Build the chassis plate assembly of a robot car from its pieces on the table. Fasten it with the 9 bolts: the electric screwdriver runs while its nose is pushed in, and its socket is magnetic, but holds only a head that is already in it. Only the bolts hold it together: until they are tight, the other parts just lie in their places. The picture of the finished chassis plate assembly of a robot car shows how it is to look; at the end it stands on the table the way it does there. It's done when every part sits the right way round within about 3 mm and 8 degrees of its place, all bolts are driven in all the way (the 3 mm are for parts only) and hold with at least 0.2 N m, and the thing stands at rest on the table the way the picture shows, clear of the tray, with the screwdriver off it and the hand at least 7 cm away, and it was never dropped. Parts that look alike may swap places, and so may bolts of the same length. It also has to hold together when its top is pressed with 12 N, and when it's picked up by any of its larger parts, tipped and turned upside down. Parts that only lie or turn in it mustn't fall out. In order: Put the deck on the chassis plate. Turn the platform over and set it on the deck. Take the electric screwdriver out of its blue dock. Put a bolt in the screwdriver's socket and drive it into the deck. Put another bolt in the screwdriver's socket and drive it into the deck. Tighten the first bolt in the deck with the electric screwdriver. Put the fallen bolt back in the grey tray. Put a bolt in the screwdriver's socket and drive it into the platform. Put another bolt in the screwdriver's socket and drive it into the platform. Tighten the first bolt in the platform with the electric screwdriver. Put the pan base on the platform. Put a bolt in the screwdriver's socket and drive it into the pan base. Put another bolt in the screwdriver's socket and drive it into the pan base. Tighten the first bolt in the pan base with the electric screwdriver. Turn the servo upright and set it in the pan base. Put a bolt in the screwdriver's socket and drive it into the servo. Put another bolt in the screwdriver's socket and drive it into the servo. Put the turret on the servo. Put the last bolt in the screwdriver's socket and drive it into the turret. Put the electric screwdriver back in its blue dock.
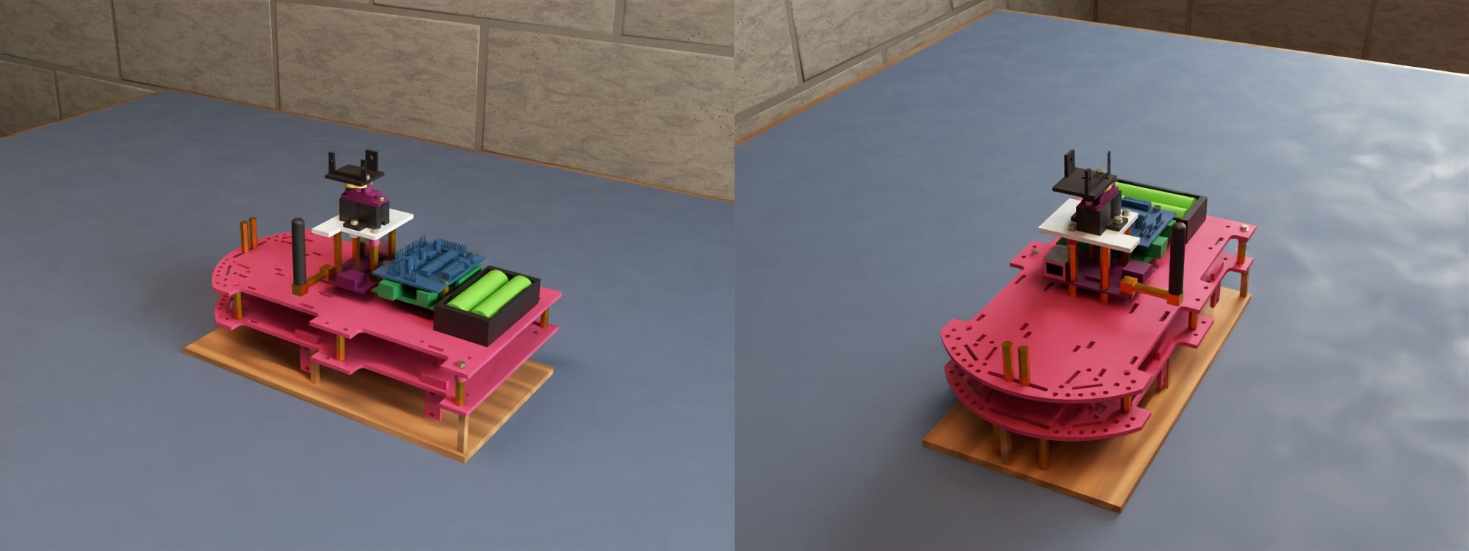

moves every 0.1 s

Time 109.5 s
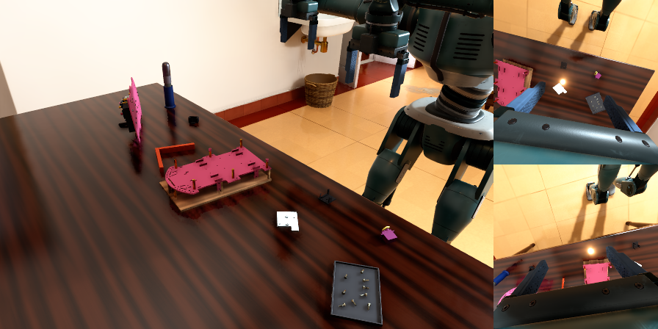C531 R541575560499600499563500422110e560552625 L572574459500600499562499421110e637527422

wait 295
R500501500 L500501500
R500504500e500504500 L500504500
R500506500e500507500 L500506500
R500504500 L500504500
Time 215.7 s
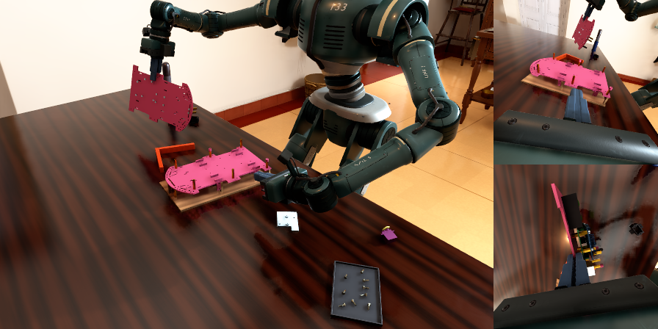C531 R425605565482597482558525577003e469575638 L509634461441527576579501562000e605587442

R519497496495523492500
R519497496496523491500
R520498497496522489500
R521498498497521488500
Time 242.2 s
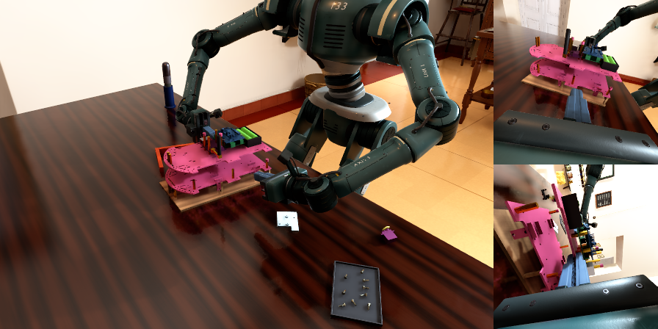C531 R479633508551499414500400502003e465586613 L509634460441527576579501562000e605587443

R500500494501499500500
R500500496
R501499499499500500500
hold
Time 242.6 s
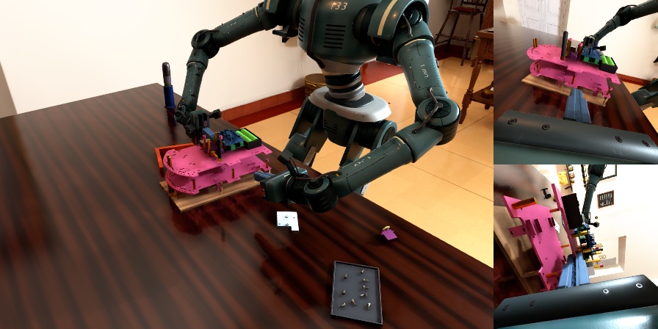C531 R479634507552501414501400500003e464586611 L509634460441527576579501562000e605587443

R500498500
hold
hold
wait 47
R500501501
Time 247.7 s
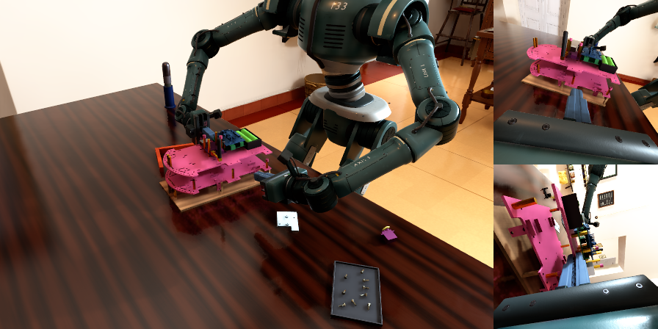C531 R479634507551501414501400500003e464586611 L509634460441527576579501562000e605587443

R501503502499501498500
R501504502
R500503501498501499500
R500503500
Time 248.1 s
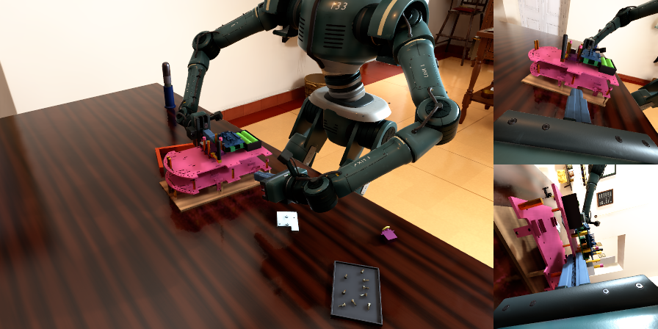C531 R479636507550500414500400500003e465588611 L509634460441527576579501562000e605587443

R500505500
R500505500
R501504500
R501503500
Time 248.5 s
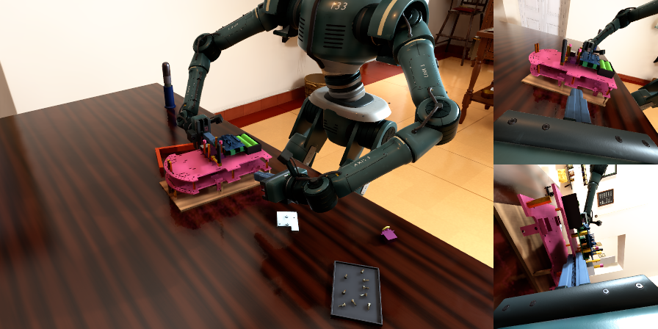C531 R479639507550500413500400500003e466589610 L509634460441527576579501562000e605587443

R500502500
hold
R500500500
R500500500
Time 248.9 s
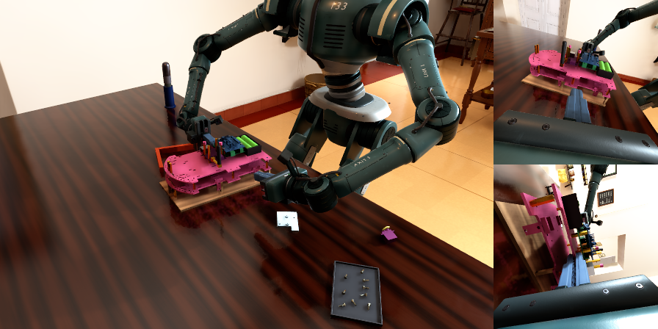C531 R479640507550500413500400500003e466590610 L509634460441527576579501562000e605587443

R500501500
R500501500
hold
R501501500
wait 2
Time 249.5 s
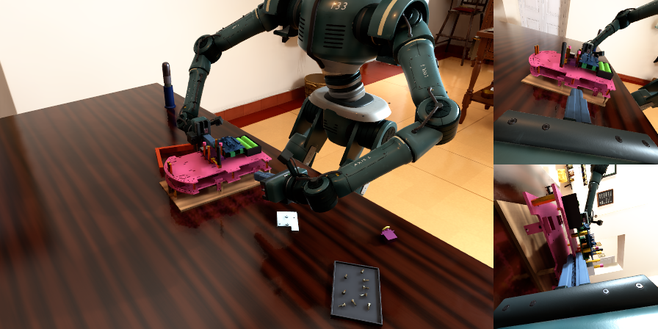C531 R479640507550499413500400501003e466590609 L509634461441527576579501562000e605587443

hold
R500500500
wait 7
Re507512509
hold
R500499501
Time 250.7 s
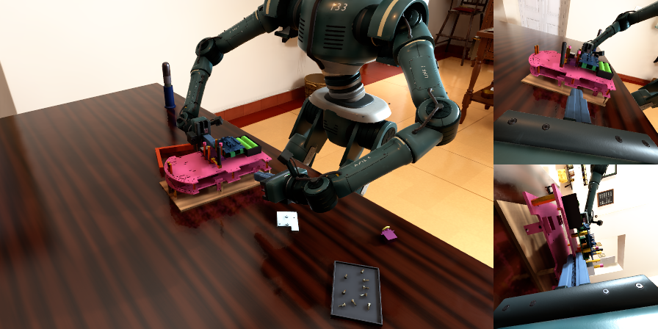C531 R479640507550500414500400501003e468593611 L509634461441527576579501562000e605587442

hold
hold
hold
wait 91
R500500500500500500515
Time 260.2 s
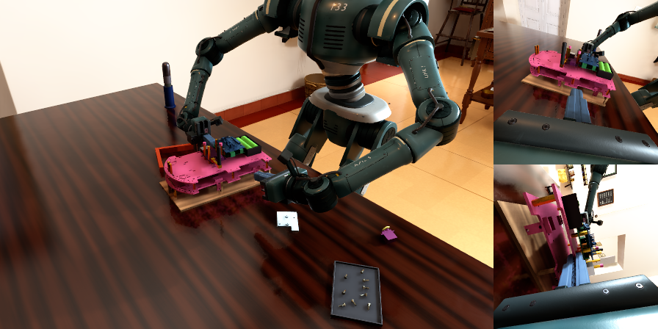C531 R479640507550500413500400501003e468593612 L509634461441527576579501562000e605587442

R500500500500500500508
hold
hold
R501500500
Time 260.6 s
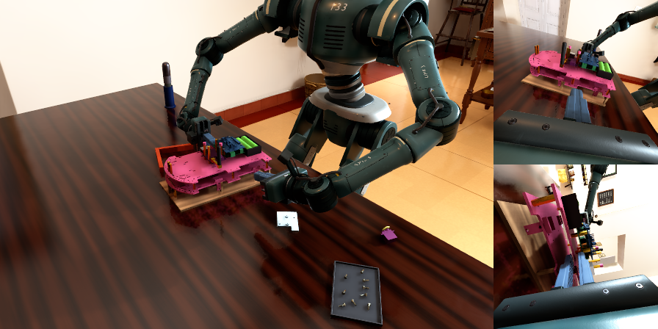C531 R479640507550500413500400501011e468593612 L509634461441527576579501562000e605587442

hold
hold
hold
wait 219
R500500500502500501500 L502502498496501499540
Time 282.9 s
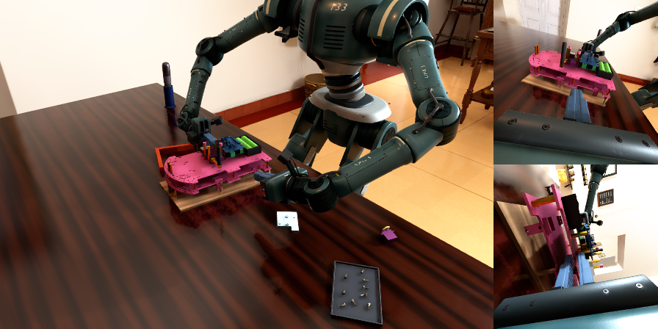C531 R479640507550500413500400500011e468593612 L509634460441528576579501561000e605587442

R500501500504500502500 L505506496488502497540
R499501501505500503500 L510510494479504496540
R499501503506500503500 L513513491472506494540
R497501506505500503500 L515514489469508492540
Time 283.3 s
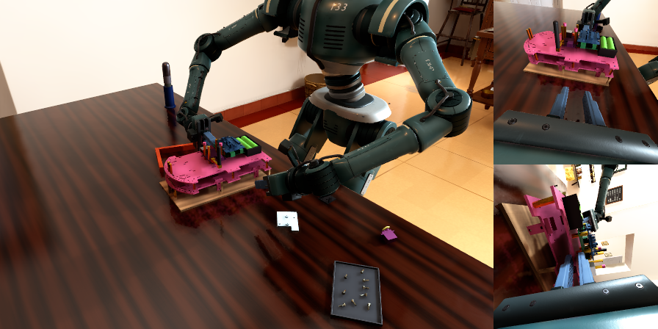C531 R479640508550509414505400492011e466590613 L513638457449556565584514553033e608581440

R494501512504500503500 L516514488469510491538
R492500515503500502500 L517514487470511491500
R491500516503500502500 L518513488470513490500e494475494
R492497515504500502500 L518512488471514488500
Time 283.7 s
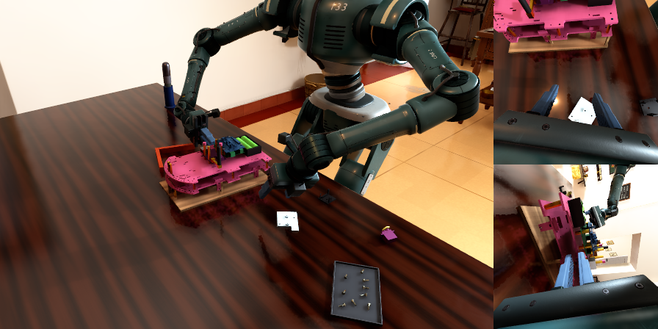C531 R476640515549515414508401488011e465586618 L521644452469586540594521529066e608570437

R492492514506500503500 L517511487472514487500
R492486513509500505500 L517511486474514486500
R493480511511500507500 L516510486476515486500
R495480509511499507500 L514507488480513487500
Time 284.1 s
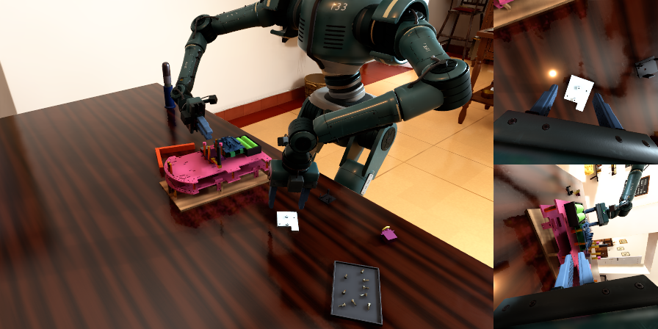C531 R472634520547530417516405474011e463575624 L528648447493599509600507502066e601564436

R496484507508499505500 L510504492486509490500
R497490504505500503500 L506502495492505494500
hold
hold
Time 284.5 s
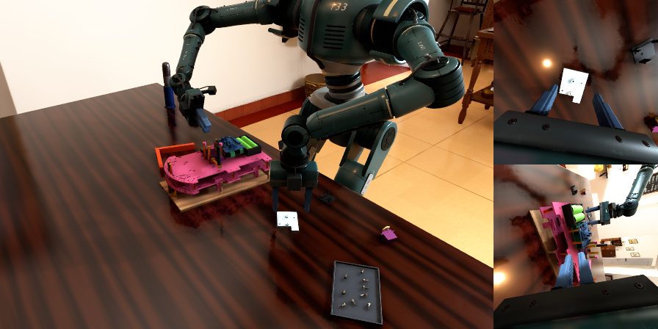C531 R472630522546537420520407468011e462568626 L530649445501600499600499496066e597563436

L500501500499500500500
hold
L500500501500500500500
hold
hold
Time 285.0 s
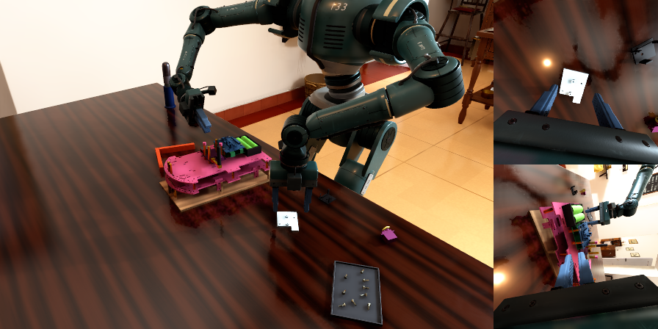C531 R472630521546537420520407468011e462568626 L530649445501600499600499496066e597563436

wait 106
L499501500
L497509500
L495516501501501500500
L496518501
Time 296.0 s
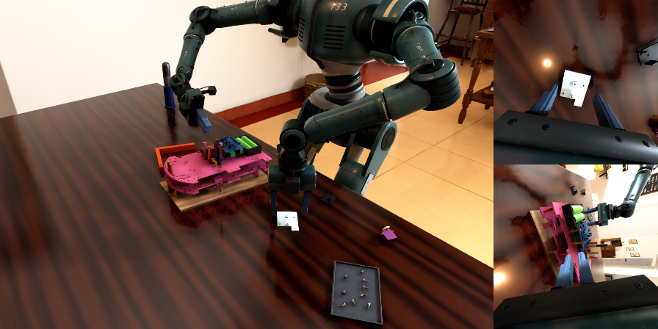C531 R472630521546537420520407468011e462568626 L529652445501600499600499495066e595565437

L498515500
L500508499
hold
L500500500
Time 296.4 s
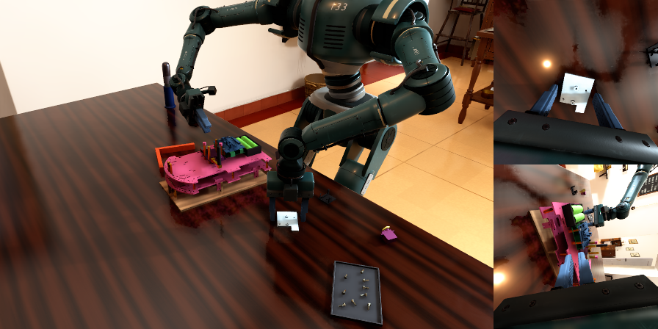C531 R472630521546537420520407468011e462568626 L528656445501600500600499495066e594567437

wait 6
L500501500
L500503500
L500505500
L500504500
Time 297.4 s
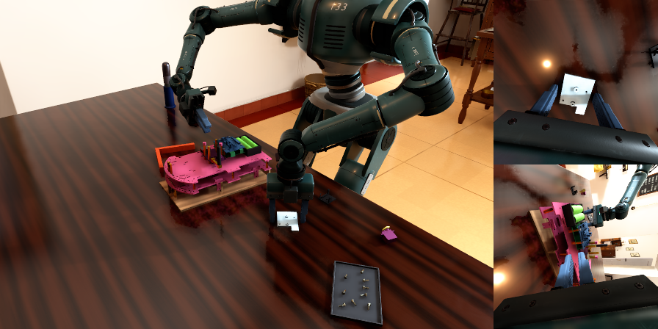C531 R472630521546537420520407468011e462568626 L528658445501600500600499495066e594567437

L500502500
L500500500
hold
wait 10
L500501500500500500460
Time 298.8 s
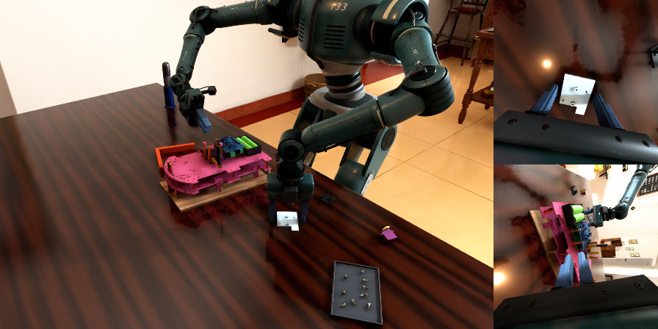C531 R472630521546537420520407468011e462568626 L528658445501600500600499495065e594568437

L500501500500500500460
L501501500500500500460
L501501500500500500460
L500501500500500500490
L500501500500500500490
L500501500500500500490
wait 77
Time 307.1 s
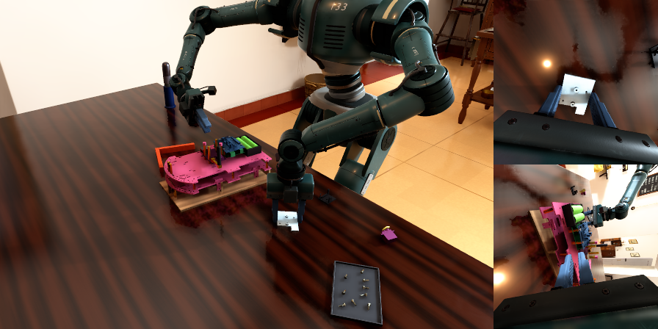C531 R472630521546537420520407468011e462568626 L528658445501600499600499495051e594568437

R501498499499499501540 L500498500
R502492497497495506540 L500491501
R505484495495490512540 L499480502501500501500
R507477493492485516540 L497469505502501505500
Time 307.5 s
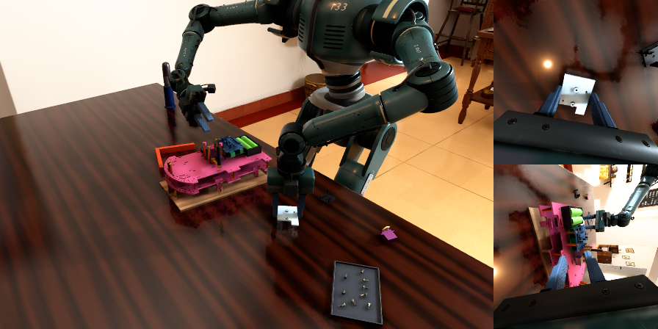C531 R473625520550539422533409476038e461566625 L528652446499600500600501494051e595566437

R509472492490482519539 L493464510504502511500
R509470491489480520500 L486465519507503519500
R509470491489480519500 L482468526509504525500
R508470491488480518500 L481470528510504528500
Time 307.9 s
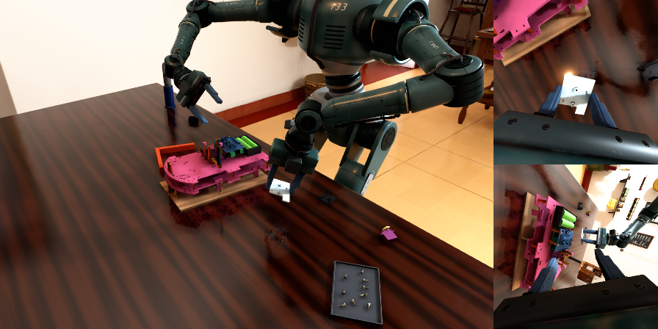C531 R476613516560542432561421505073e459561622 L522637454470595511595531491051e607562436

R508470491487479517500 L481469529510504529500
R508470491486479517500 L481469529509504529500
R508470492485479516500 L481468529509504529500
R508471492485479515500 L481467529508504530500
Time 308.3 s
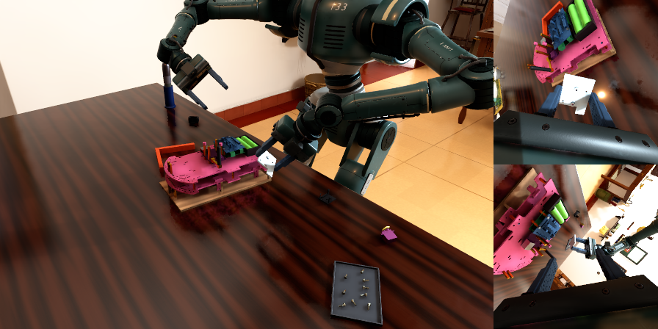C531 R480599512569545443571443541073e458557616 L514624467434571525572569493051e619564437

R507471491485479514500 L482466528508503530500e513504503
R507470491485479513500 L484466528508503530500
R508470491484479513500 L484465527507502530500
R509470491483478512500 L484465528507502530500
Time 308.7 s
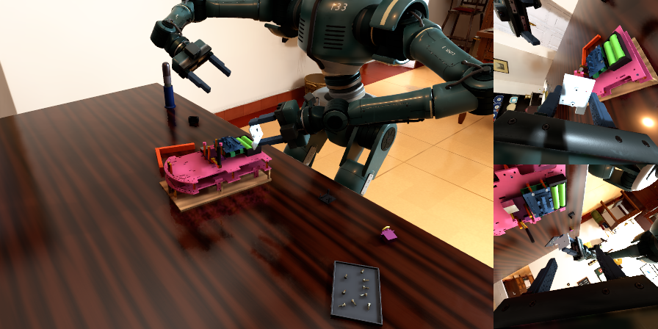C531 R483586508576548455562471573073e457554608 L507609478412533534535594499051e623567438

R508471491483479510500 L486465528507502530500
R507473492484480509500 L487464527507500530500
R506476494486483507500 L487464526507500530500
R504482495489487505500 L488464526507499530500
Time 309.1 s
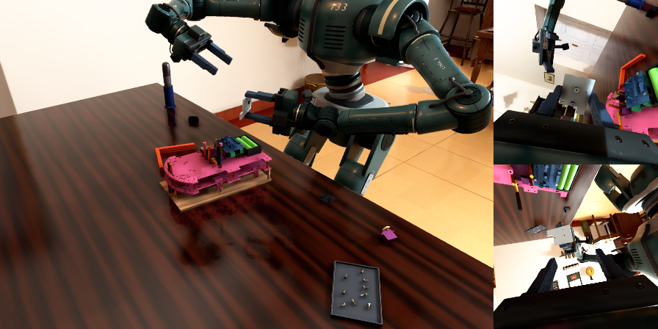C531 R486575505581548466541496591073e457551598 L501594490407489536492599509051e619579440

R502490497493492503500 L489466525506499529500
R501495498 L491471521506499525500
L493477516505499520500
L496484512503499514500
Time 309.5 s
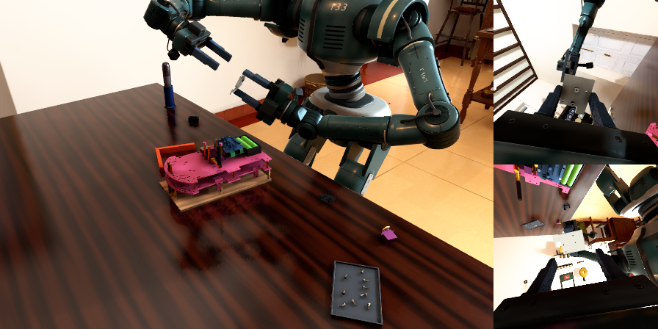C531 R487573504581549468536500593073e457551596 L497582498416455532459590516051e607590444

L497491508502499508500
L499496503
L500499500501500501500
hold
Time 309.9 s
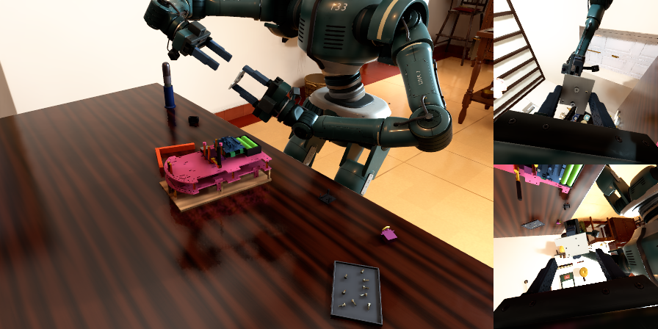C531 R487573504581549468536500593073e457551596 L497581500419451531454587517051e605593445

hold
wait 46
R501501500
R505503498501500501500
R511507496501500503500
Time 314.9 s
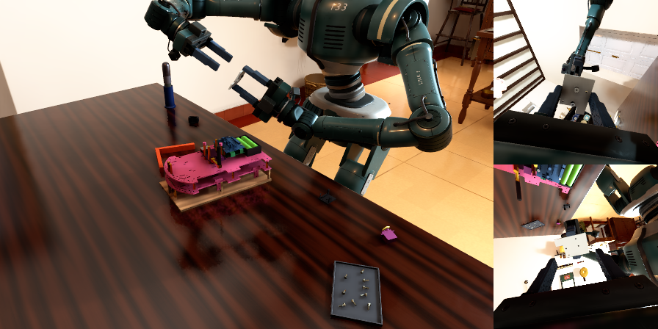C531 R487573504581549468536500593073e457551596 L497581500419451531454587517051e605593445

R515508494501500503500
R516509494501500502500
R514509494501500502500
R513509495
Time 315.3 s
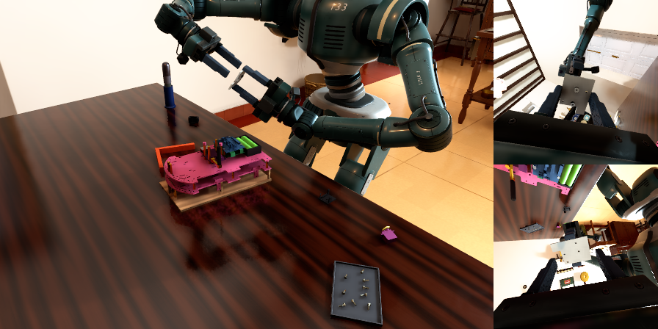C531 R494577501579553469536500593073e457551594 L497581500419451531454587517051e605593445

R512507495
R510506496
R506504498
hold
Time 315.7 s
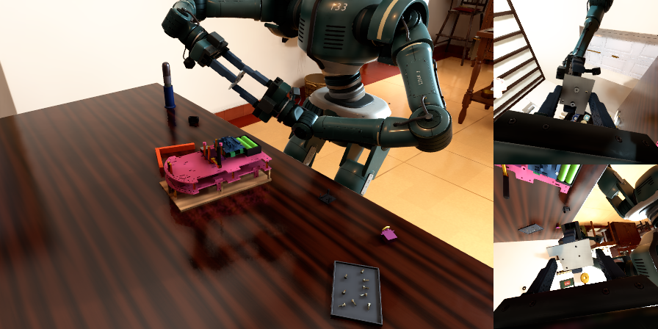C531 R498580499579553469536500593073e457552592 L497581500419451531454587517051e605593445

hold
R499500500500500500460
R499500500500500500460
R500500500500500500460
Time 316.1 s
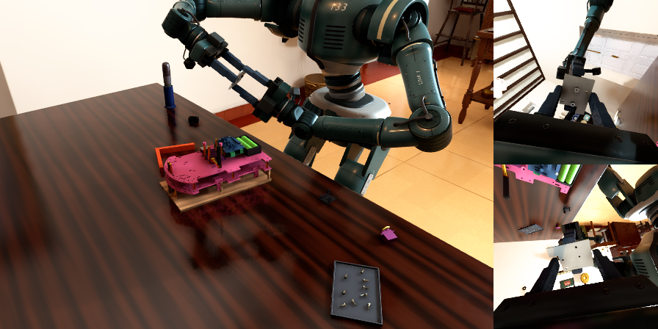C531 R498580500579553469536500593060e457552592 L497581500419451531454587517051e605593445

R500500500500500500460
R500500500500500500490
R500500500500500500490
R500500500500500500490
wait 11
L500500500500500500514
L500500500500500500513
